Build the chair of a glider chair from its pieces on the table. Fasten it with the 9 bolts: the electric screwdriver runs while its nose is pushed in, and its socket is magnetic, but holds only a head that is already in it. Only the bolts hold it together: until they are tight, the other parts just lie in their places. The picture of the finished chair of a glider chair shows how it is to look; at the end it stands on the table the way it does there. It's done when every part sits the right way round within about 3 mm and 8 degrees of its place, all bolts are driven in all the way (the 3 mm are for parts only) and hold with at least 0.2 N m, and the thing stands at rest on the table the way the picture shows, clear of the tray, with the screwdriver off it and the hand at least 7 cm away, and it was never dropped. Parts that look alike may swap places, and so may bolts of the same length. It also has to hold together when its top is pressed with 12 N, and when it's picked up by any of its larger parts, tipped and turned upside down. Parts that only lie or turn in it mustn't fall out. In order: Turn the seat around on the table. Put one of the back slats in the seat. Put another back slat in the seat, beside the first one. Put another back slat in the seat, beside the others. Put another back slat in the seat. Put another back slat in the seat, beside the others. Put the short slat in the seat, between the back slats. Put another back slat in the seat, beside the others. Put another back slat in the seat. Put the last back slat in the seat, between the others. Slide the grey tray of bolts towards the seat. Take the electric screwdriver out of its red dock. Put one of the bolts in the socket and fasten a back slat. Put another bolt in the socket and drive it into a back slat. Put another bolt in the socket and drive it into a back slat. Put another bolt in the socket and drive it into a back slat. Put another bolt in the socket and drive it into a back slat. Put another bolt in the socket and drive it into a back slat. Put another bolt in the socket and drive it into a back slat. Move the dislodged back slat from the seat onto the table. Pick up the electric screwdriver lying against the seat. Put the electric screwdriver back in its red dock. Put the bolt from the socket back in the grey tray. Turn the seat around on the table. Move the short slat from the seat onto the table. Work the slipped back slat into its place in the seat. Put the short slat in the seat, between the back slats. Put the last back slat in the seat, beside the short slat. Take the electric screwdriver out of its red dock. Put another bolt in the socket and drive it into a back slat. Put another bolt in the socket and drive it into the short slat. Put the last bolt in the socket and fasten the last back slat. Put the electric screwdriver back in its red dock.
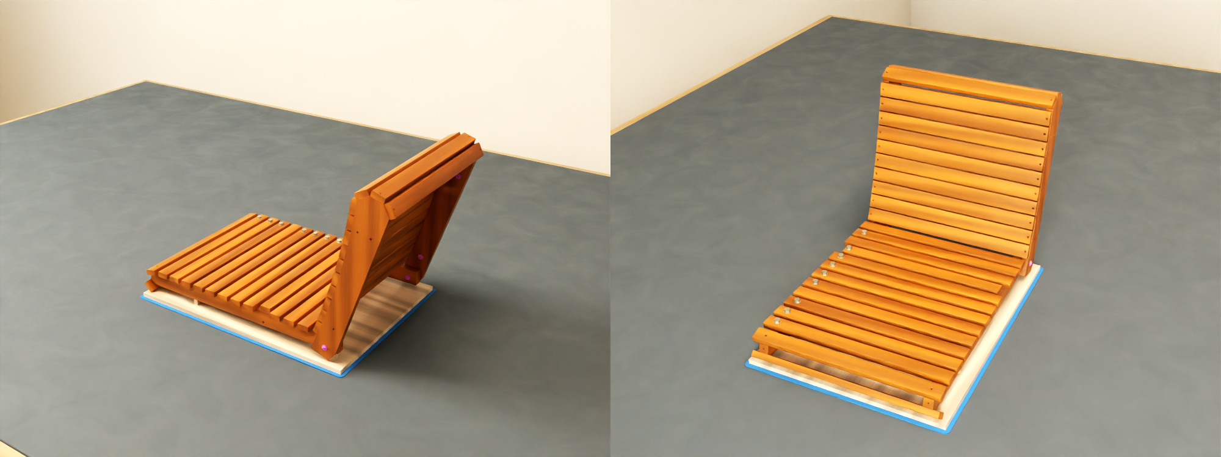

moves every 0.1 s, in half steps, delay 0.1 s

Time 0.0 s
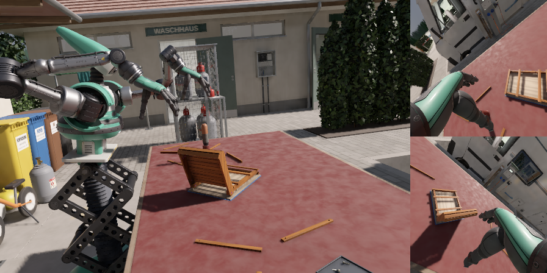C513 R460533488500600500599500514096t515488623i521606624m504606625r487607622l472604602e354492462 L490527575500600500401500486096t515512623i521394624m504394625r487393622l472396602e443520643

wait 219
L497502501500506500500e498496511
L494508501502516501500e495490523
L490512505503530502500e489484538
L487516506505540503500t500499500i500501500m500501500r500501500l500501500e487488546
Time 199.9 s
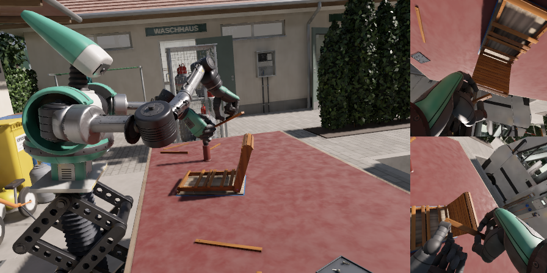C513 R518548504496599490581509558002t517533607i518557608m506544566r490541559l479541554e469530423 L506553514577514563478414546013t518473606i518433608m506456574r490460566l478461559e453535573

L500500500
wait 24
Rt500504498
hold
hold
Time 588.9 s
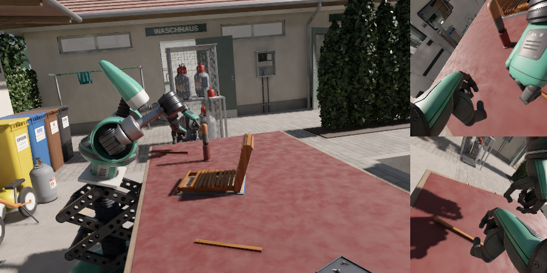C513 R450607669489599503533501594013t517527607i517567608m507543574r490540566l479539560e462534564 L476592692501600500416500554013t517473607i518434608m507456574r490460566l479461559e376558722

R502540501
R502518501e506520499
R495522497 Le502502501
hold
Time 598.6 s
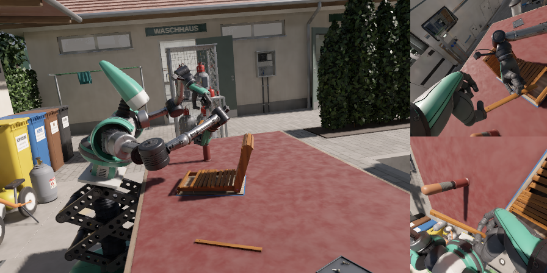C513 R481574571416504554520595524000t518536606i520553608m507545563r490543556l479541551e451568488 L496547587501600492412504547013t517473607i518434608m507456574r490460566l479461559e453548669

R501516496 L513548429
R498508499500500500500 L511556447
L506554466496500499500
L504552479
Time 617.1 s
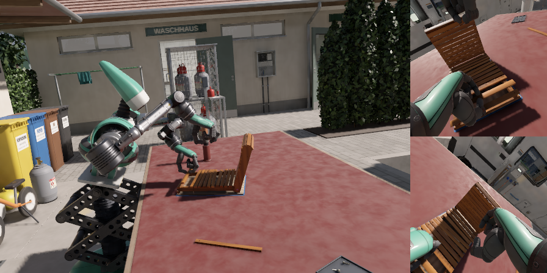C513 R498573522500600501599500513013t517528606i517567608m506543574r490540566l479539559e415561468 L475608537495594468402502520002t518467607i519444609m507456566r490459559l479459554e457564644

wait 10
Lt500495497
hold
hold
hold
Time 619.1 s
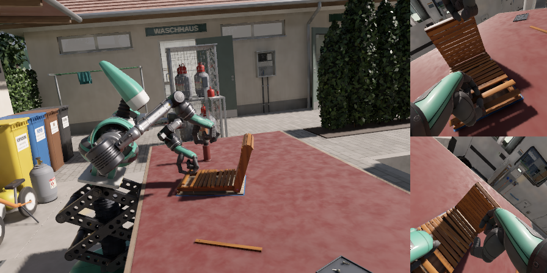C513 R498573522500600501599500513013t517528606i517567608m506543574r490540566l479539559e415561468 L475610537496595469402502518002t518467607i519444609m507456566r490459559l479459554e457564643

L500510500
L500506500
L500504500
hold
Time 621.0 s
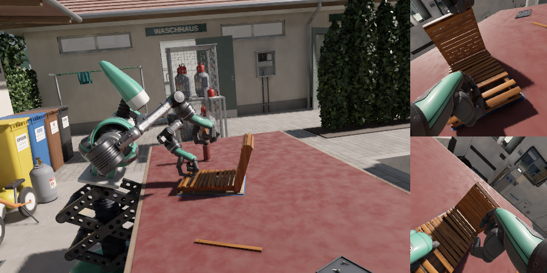C513 R498573522500600501599500513013t517528606i517567608m506543574r490540566l479539559e415561468 L475612537497595470401502517002t518467607i519444609m507456566r490459559l479459554e457565642

hold
hold
hold
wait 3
Lt501495498
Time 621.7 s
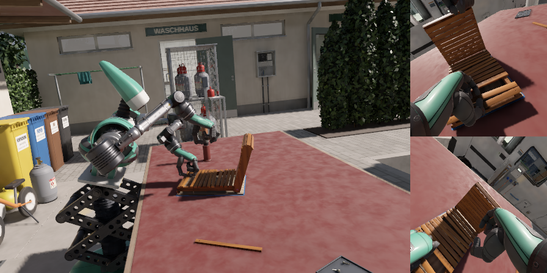C513 R498573522500600501599500513013t517528606i517567608m506543574r490540566l479539559e415561468 L475612537497595470401502517002t517467607i519444609m507456566r490459559l479459554e457565642

hold
L500498500500504500500
hold
L500496500500506500500e501492503
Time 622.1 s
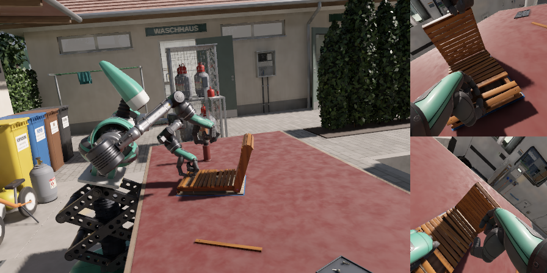C513 R498573522500600501599500513013t517528606i517567608m506543574r490540566l479539559e415561468 L475612537496595470402502519002t517467607i519444609m507456566r490459559l479459554e457565642

L498498499
hold
L498502499503500499500
hold
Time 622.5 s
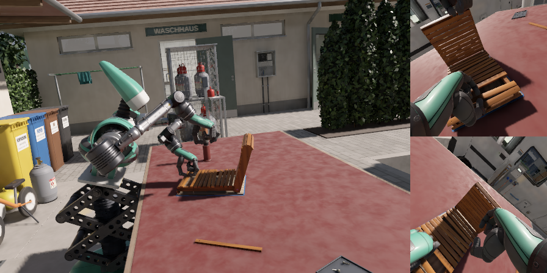C513 R498573522500600501599500513013t517528606i517567608m506543574r490540566l479539559e415561468 L475612537496595470402502520002t517467607i519444609m507456566r490459559l479459554e457564643

L500500500503500499500
hold
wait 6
Lt501495497
hold
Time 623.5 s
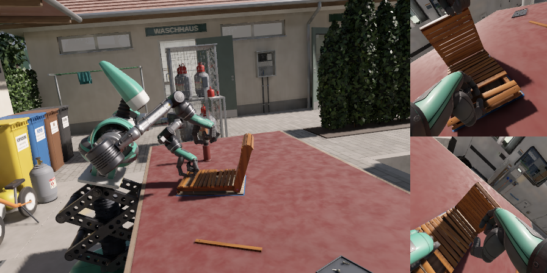C513 R498573522500600501599500513013t517528606i517567608m506543574r490540566l479539559e415561468 L475612537496596472402502520002t518467607i519444609m507456566r490459559l479459554e457564642

hold
hold
hold
hold
hold
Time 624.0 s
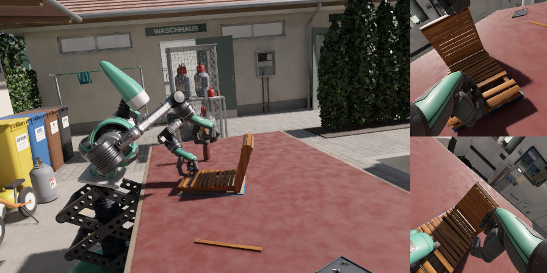C513 R498573522500600501599500513013t517528606i517567608m506543574r490540566l479539559e415561468 L475612537496596472402502520002t518467607i519444609m507456566r490459559l479459554e457564642

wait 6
L500496500
L500492500
L500492500500498500500
L499494502503496499500
L499494502503494499500
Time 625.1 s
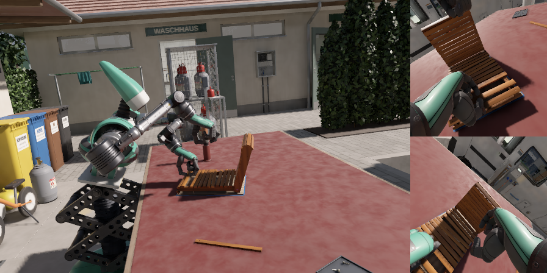C513 R498573522500600501599500513013t517528606i517567608m506543574r490540566l479539559e415561468 L475611537496596473402502519002t518467607i519444609m507456566r490459559l479459554e457563641

L498494499503494499500
L498500499500496500500
L498506499500498500500
L499508502
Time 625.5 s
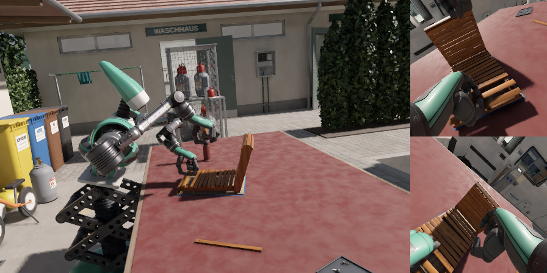C513 R498573522500600501599500513013t517528606i517567608m506543574r490540566l479539559e415561468 L475611537497596473401502516002t518467607i519444609m507456566r490459559l479459554e457563640

L500506500
L500504500
L500502500503500499500
hold
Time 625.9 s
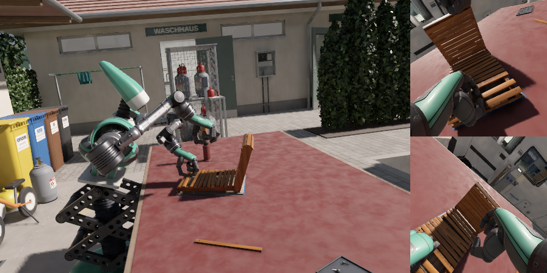C513 R498573522500600501599500513013t517528606i517567608m506543574r490540566l479539559e415561468 L475612537497596473401502516002t518467607i519444609m507456566r490459559l479459554e457563640

L500498500504500498500
L500498500503500499500
hold
hold
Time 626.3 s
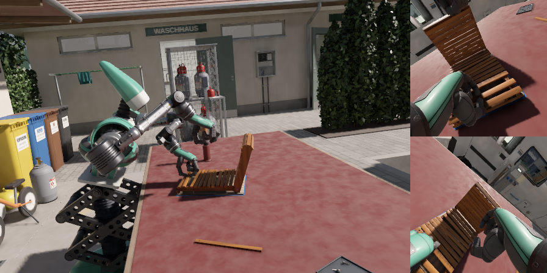C513 R498573522500600501599500513013t517528606i517567608m506543574r490540566l479539559e415561468 L475612537498597476401502516002t518467607i519444609m507456566r490459559l479459554e457563639

Lt500496498
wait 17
L500500500500504500500
L498500499500506500500
L497498501500506500500
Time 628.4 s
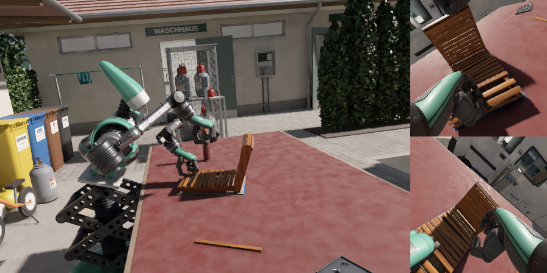C513 R498573522500600501599500513013t517528606i517567608m506543574r490540566l479539559e415561468 L475612537497597476402502518002t518467607i519444609m507456566r490459559l479459554e457563639

L499498502
L500500500503502499500
L500502500
L500502500503500499500
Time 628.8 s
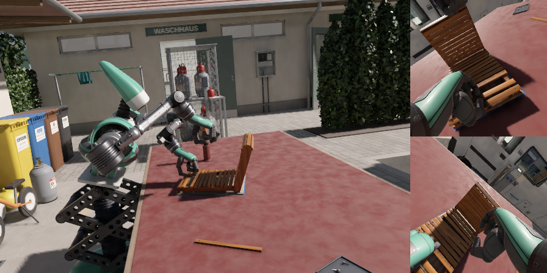C513 R498573522500600501599500513013t517528606i517567608m506543574r490540566l479539559e415561468 L475612537497597477402502520002t518467607i519444609m507456566r490459559l479459554e457563640

L500500500
hold
hold
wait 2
Lt499496498
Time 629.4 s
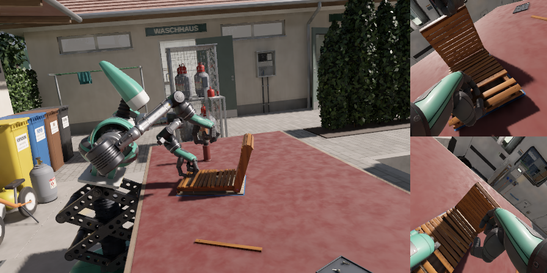C513 R498573522500600501599500513013t517528606i517567608m506543574r490540566l479539559e415561468 L475612537497597477402502520002t518467607i519444609m507456566r490459559l479459554e457563639

hold
hold
hold
hold
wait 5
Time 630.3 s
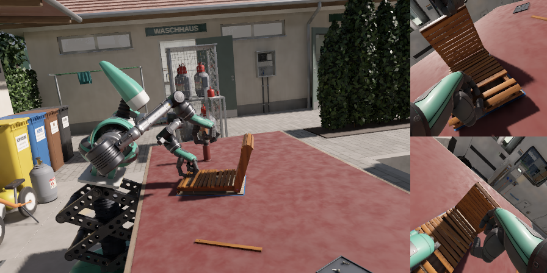C513 R498573522500600501599500513013t517528606i517567608m506543574r490540566l479539559e415561468 L475613537497597477402502520002t518467607i519444609m507456566r490459559l479459554e457563639

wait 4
Lt500496498
Lt500498499i500502499
Lt500501500i500499500
hold
Lt500502500i500498500
Lt500503500i499494500m500500502r500500502l500500502
Lt500501500m500500505
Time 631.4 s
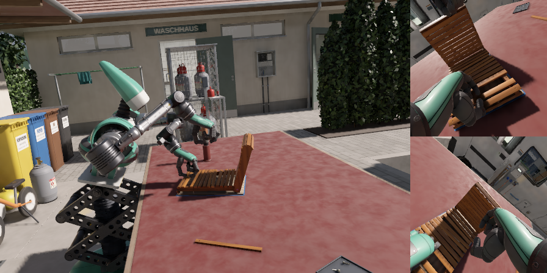C513 R498573522500600501599500513013t517528606i517567608m506543574r490540566l479539559e415561468 L475612537497597477402502520003t517468607i519443609m507456566r490459559l479459554e457563639

Lt500499499i499497499m500500506l500500503
Lm500500505r500500502
hold
Lm499500502r500500502l500500502
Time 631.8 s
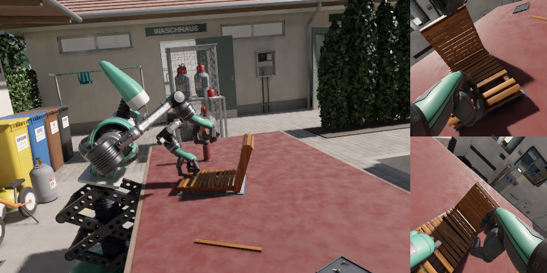C513 R498573522500600501599500513013t517528606i517567608m506543574r490540566l479539559e415561468 L475612537497597477402502520006t518468607i518438608m507457572r490459562l478460557e457563639

Lr500500502
hold
Lr500501502l501501501
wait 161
L499498502
L499486502
L499470502
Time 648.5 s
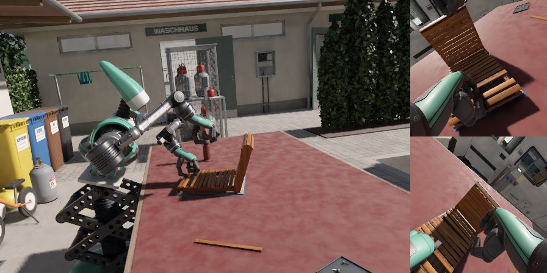C513 R498573522500600501599500513013t517528606i517567608m506543574r490540566l479539559e415561468 L475612537497597477402502520005t518468606i518438608m506457574r490460565l479461559e457563639

L502458516501494498500e499474509
L502454533498484499500t500503500i500498500
L507458559497472498500t500505501i500495500
L508470579496464499500t500505500
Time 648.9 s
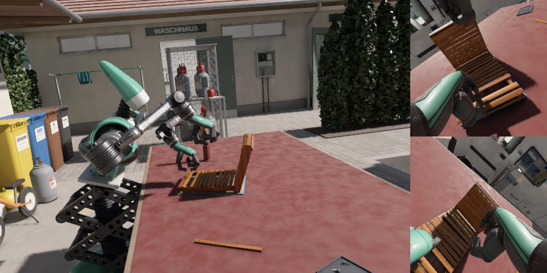C513 R498573522500600501599500513013t517528606i517567608m506543574r490540566l479539559e415560468 L475605540499597477401502515006t518468606i518438608m506457574r490460565l479461559e457559641

L512476591497458498500e502484556
L512478594497456498500t500501500
L511478589497458498500
L508480582497462498500
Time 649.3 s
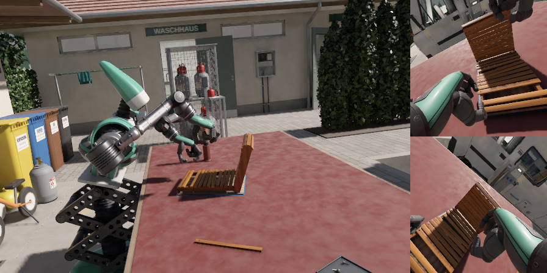C513 R498573522500600501599500513013t517528606i517567608m506543574r490540566l479539559e415561468 L478600557507596474401504488013t518473606i518433608m506457574r490460565l479461559e457556652

L508484575498466499500e494490539
L508486568498468499500
L509488556498474499500e492478531
L505490547498478499500e491470525
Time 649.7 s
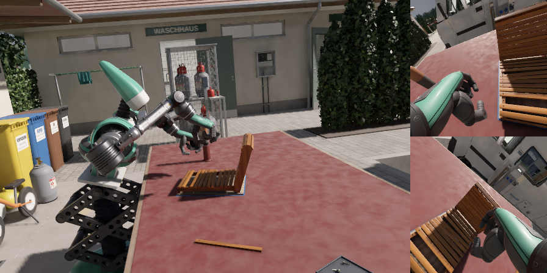C513 R498573522500600501599500513013t517528606i517567608m506543574r490540566l479539559e415561468 L480596572514596474407505464013t518473607i518433608m506457574r490460565l479461559e456555661

L505490537500482500500
L503492528500486500500
L503496517
hold
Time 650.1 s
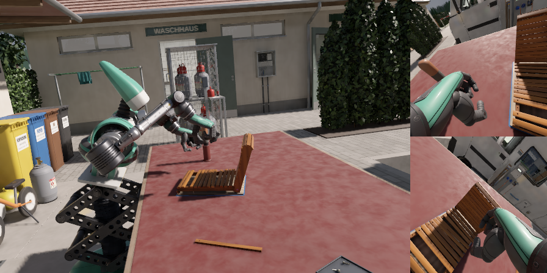C513 R498573522500600501599500513013t517528606i517567608m506543574r490540566l479539559e415561468 L481595580518595475412504452013t518473607i518433608m506457574r490460565l479461559e455551665

hold
hold
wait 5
B500499500
B500496500
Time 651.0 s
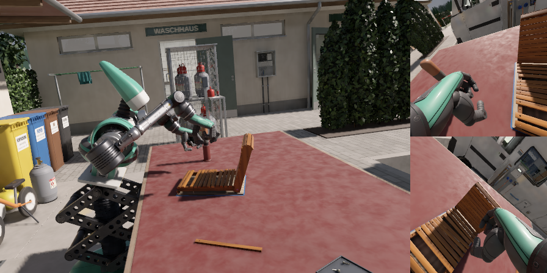C513 R498573522500600501599500513013t517528606i517567608m506543574r490540566l479539559e415561468 L481594581518595476413505452013t518473607i518433608m506457574r490460565l479461559e454551666

B499490500
B498485500
B497479500
B497474500
